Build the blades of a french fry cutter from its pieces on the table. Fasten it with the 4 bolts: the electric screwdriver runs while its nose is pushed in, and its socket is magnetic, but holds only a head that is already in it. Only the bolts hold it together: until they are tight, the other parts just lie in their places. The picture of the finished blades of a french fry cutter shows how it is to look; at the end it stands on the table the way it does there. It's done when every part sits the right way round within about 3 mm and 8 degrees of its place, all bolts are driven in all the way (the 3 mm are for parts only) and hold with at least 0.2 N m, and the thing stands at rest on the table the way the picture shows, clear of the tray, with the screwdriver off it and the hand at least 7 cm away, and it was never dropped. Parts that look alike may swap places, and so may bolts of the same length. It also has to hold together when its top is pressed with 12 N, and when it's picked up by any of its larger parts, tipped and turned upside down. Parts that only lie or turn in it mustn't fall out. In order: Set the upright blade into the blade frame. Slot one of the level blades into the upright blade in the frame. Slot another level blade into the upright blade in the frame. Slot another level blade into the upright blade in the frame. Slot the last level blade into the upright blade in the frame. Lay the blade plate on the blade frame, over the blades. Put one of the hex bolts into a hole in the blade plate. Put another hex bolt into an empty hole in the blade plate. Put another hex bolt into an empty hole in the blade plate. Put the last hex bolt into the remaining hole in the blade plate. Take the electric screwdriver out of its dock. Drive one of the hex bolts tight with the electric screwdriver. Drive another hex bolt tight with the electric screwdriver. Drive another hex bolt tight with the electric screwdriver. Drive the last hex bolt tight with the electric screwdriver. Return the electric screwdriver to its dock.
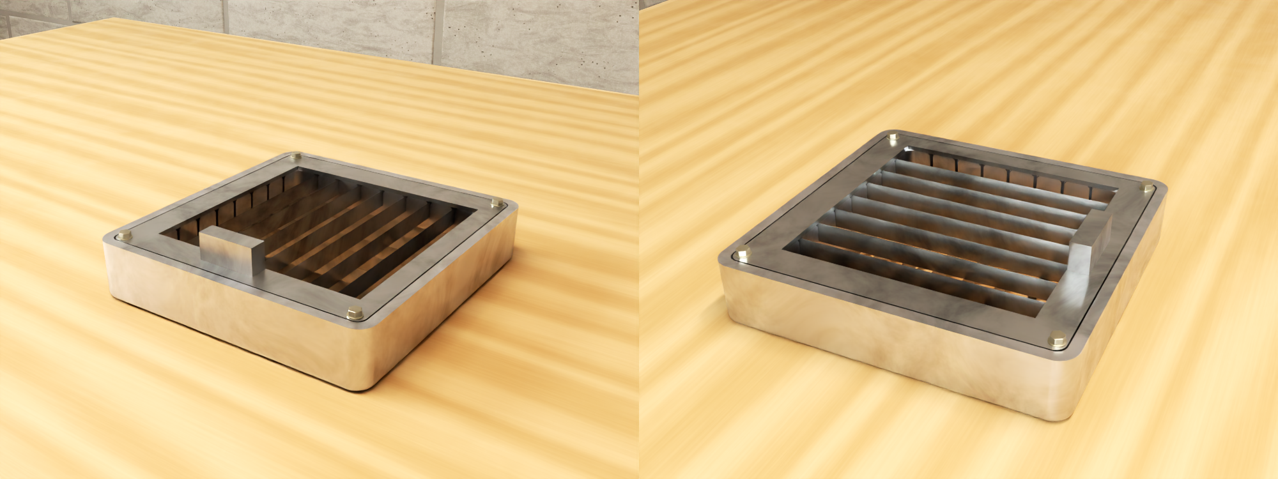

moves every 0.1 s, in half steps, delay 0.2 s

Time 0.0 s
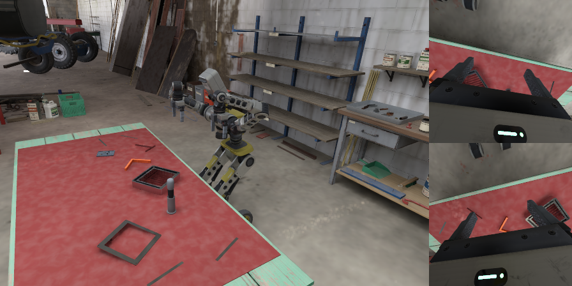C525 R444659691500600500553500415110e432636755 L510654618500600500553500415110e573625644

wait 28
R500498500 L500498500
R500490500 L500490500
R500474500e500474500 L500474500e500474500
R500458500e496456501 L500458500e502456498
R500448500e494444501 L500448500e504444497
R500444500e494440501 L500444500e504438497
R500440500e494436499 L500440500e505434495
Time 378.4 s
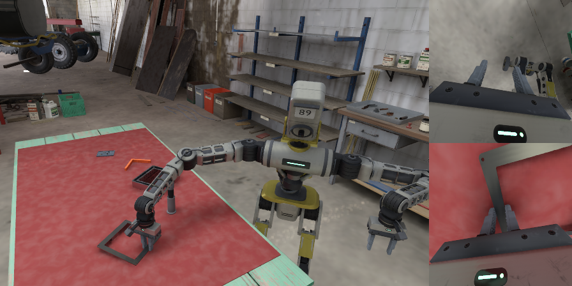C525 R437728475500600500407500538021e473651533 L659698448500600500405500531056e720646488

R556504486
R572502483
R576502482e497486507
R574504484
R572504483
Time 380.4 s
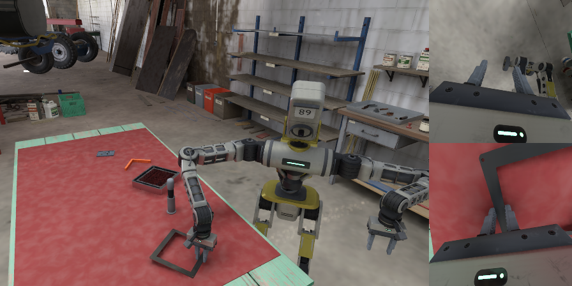C525 R494728461499600500407499538021e475646525 L659698448500600500405500531056e720646488

hold
hold
hold
hold
hold
hold
R498504500
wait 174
R498502500
R498492500
R498476500
R496458501500502500500
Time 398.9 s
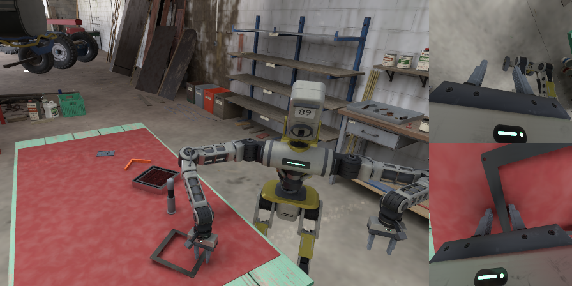C525 R495728461500600500407500538035e475646525 L659698448500600500405500531056e720646488

R494448499500506500500
R485456497500520500500
R476472492500534500524
R468488490500546500500
R461494487500554500500
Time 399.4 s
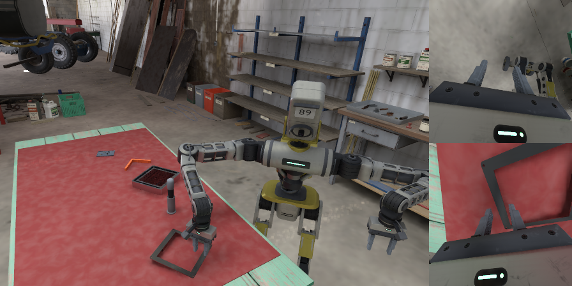C525 R493717461500600500412500547035e474643528 L659698448500600500405500531056e720646488

R459494487500558500500
R461494487500558500500e503494491
R461494487500558500500 Le500502500
R459496485500558502500
R459494485500558500500e506496487
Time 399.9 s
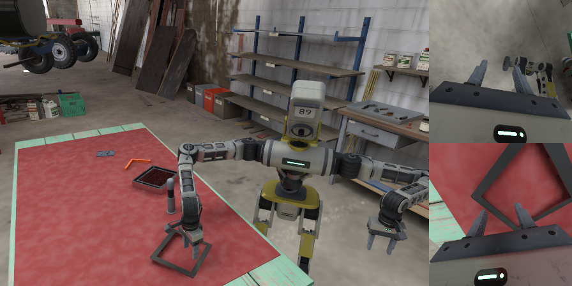C525 R482715457500600500447500585059e475642527 L659698448500600500405500531056e720645488

R459492485500558500500 Le500500500
R459494487500558500500
R461496487500558500500
R463498486500556500500
R465494486500550502500
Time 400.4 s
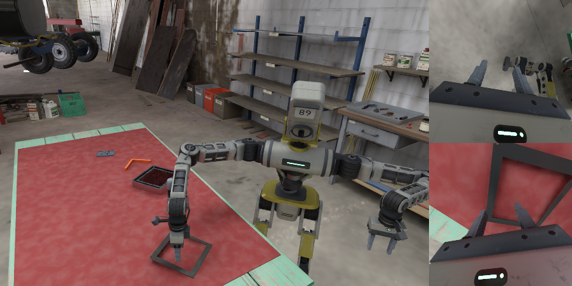C525 R471714454501600500500500600059e476641524 L659698448500600500405500531056e720646488

R472496491500538502500
R481498493500526500500
R489498496500514500500
hold
hold
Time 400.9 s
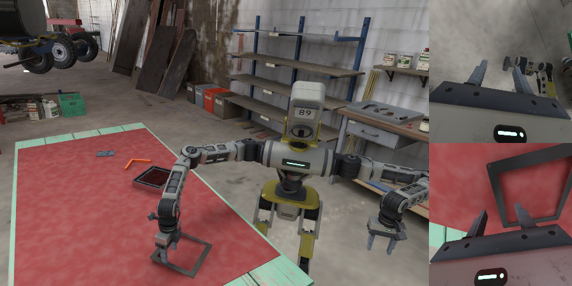C525 R463713451500600500537500593059e478642520 L659698448500600500405500531056e720646488

hold
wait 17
R500502500500500500476
R500514500
R500530502
R500542500
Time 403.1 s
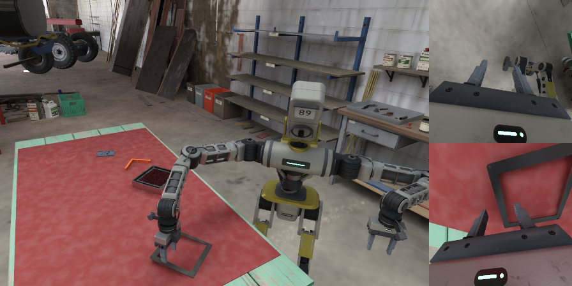C525 R463712451500600500537500593042e478642520 L659698448500600500405500531056e720646488

R500546500
R500540500
R500530500
R498524498
R498524498
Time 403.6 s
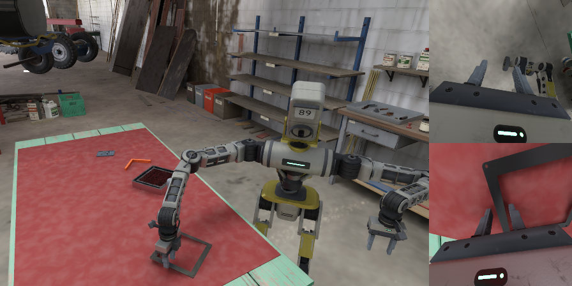C525 R463723451500600500537500593035e478646518 L659698448500600500405500531056e720646488

R500516500
hold
hold
R500498500500500500464
hold
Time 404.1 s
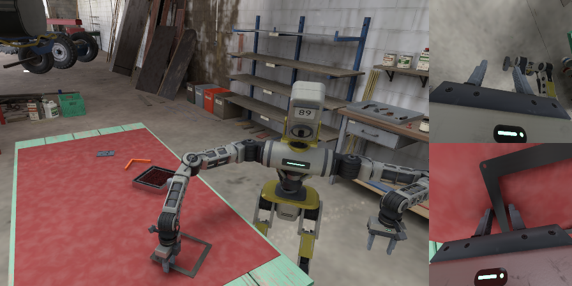C525 R463728451500600500537500593035e479649517 L659698448500600500405500531056e720646488

R500500500
hold
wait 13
R500498500498500500500
R500490498492494501500
R499482496484486503500
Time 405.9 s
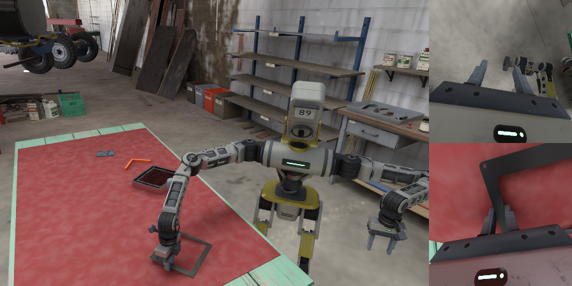C525 R463727451500600500537500593019e479649517 L659698448500600500405500531056e720646488

R497474496479478506500
R497468496475474509500
R497464494473474507500
R497462492473474507500
R496462491472474505500
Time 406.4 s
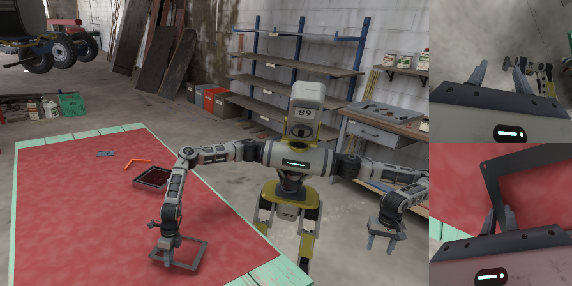C525 R463721450498598482522518596019e475646526 L659698448500600500405500531056e720646488

R498460490474472505500
R498460490474474503500
R496460489472474501500
R496460489473474499500
R496460487473474497500
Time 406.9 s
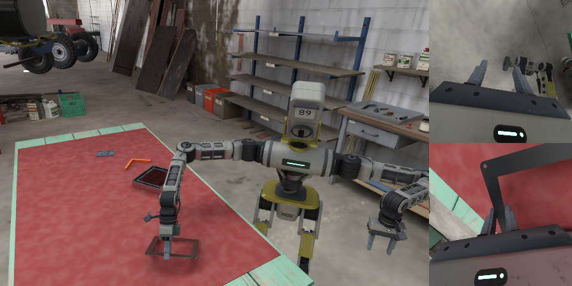C525 R462711447502590457498543590019e472645539 L659698448500600500405500531056e720646488

R495460485473474497500
R495462485473474497500 L500498500500500500488
R495462485475474494500 L498488500501506506500
R495464483474474492500 L494478501502512512500
R496466480474474491500 L484476499505518517500
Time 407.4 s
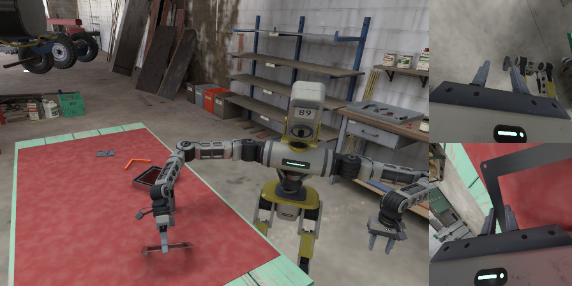C525 R461701443519576438480565573019e471647546 L659698448500600500405500532044e720646488

R494466481472478491500 L469478496506522521500
R494462479470484489500 L456484492504524524500
R494458477467490488500 L447492489503524526500
R493456473467496486500 L443496488503524526500
R490454469469500483500 L441496488501524526500
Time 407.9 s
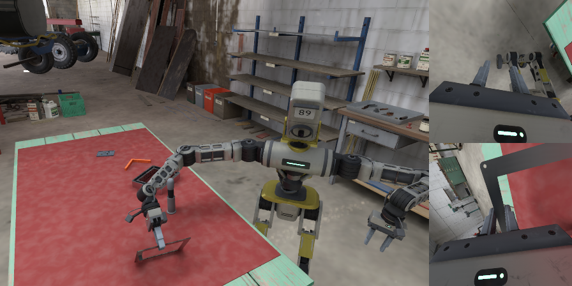C525 R460691438539554425476584548019e471651543 L651692447482598506415481549044e719646487

R488454468468500481500 L441494490499524529500
R488456468468500481500 L443492490499524529500
R488458468467500484500 L443492490497524529500
R490458469469500483500 L441490490497524529500
R502464479475498486500 L444492492495522527500
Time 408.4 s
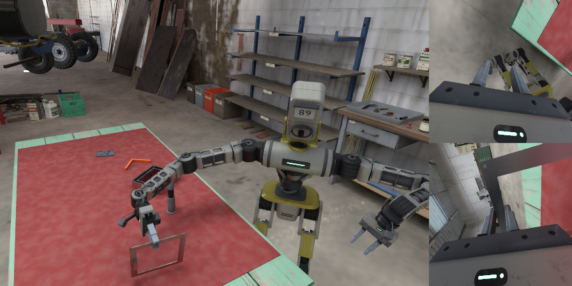C525 R457679429546521414490598518019e473657535 L635690444459590513436461566044e716647480

R521470490482494489500 L446494492495520529500
R546478506491490496500 L446494494493520530500
R572484517500484500500 L446494492491520530500
R587486529502482500500 L446494492491520530500e484506479
R597488533502478500500 L447494489491518530500
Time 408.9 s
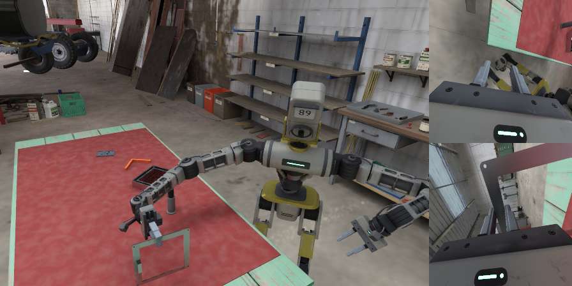C525 R463672426552502415499600501019e475662531 L620689442440577519463451579044e712650474

R599488533500478500500 L447496489489516530500
R599488533498478500500 L448498491489516530500
R597488533498476500500 L450498493489516530500
R596490534498476500500 L452498490488514533500
R597492533500478498500 L452498490486512533500
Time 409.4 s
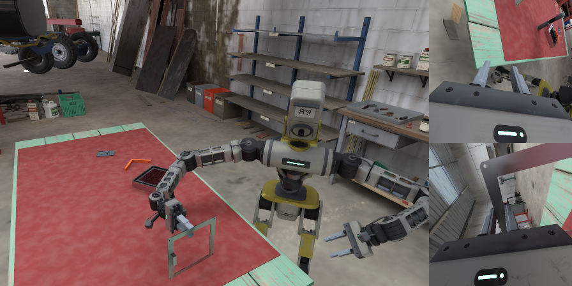C525 R486669434566502425499600502019e472659543 L606688440425562525489452587044e706653468

R599494533500478498500 L452498490485512531500
R597494533500478500500e497492507 L450498491485510531500
R596498535500478502500 L450498491486510533500e470534481
R596498537500478502500 L452498490486508533500
R596500537500478502500 L452498490483508531500
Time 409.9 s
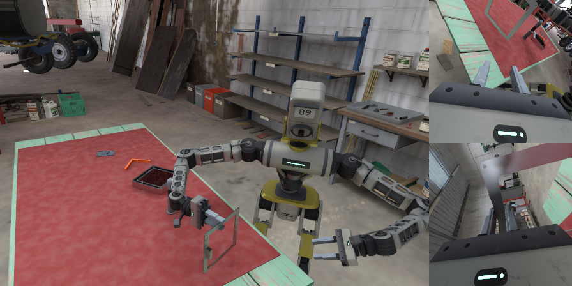C525 R516667444581502442498600501019e472658547 L591687437412538529515465593044e700662463

R598500535500478500500 L454500492483506531500
R597498531500478498500 L453500490484504533500
R593498530499478496500 L453500490484504533500
R582498528499480496500 L453498490485504531500
R558498520500486498500 L462498493488502524500
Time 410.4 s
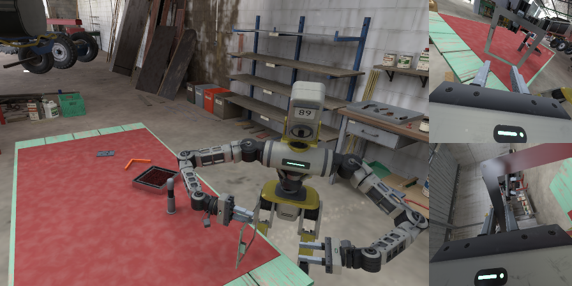C525 R542667453592502460498600501019e472659545 L578687434406514531529486595044e690674460

R537498512498492498500 L475498494491500518500
R518498507498496498500 L487498496494498511500
hold
L500500500500500500500
hold
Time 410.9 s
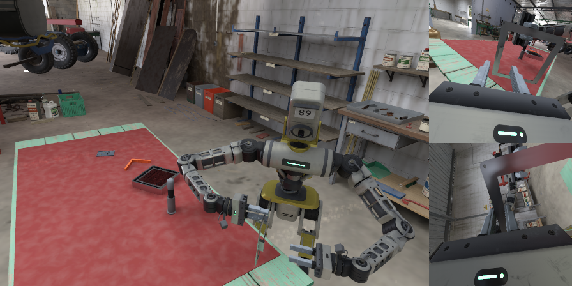C525 R554667457595500469500600500019e473662540 L571687433405500531531500595044e680683459

hold
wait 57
L498500500500500500484
L489500504
L477500506500502500500
L461500511500504500500
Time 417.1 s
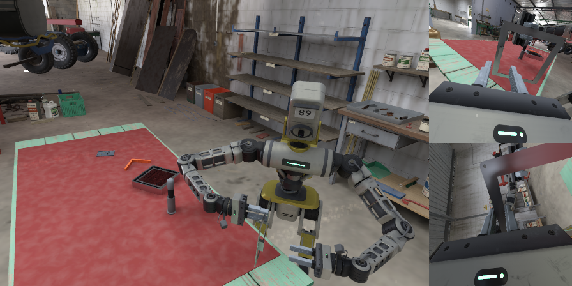C525 R554667457595500469500600499019e473662540 L570687433405500531531500595028e680683459

L448502514500504500500
L442502519500504502500
L443502521500504502500
L451500519500504500500
L458500514500502500500
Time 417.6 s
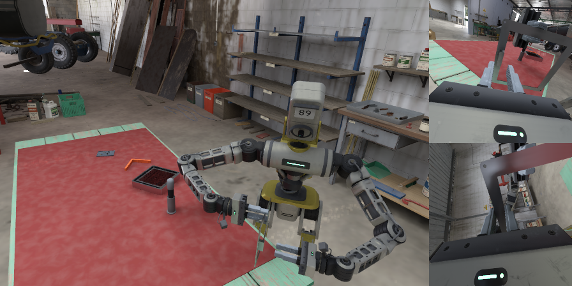C525 R554667457595500469500600499019e473662540 L558687436406499535535500594028e671685457

L467500510
L475498509
L479498508
L479500508
L487500506
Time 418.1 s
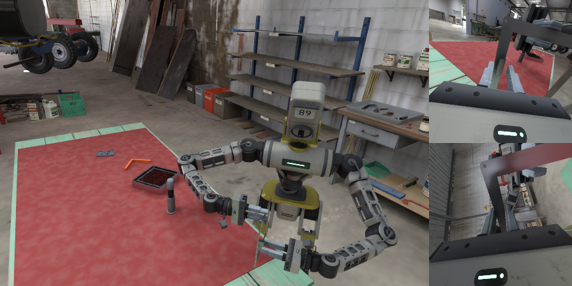C525 R554667457595500469500600499019e473662540 L548687440407499536536500593028e663687455

hold
L500500500
L500500500500500500472
hold
hold
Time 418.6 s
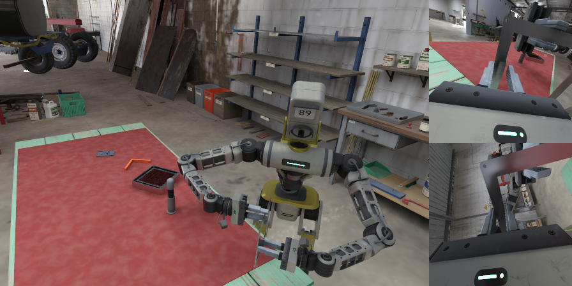C525 R554667457595500469500600499019e473662540 L545687441407499536536500593028e661687455

hold
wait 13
R500498500500500500518
hold
hold
hold
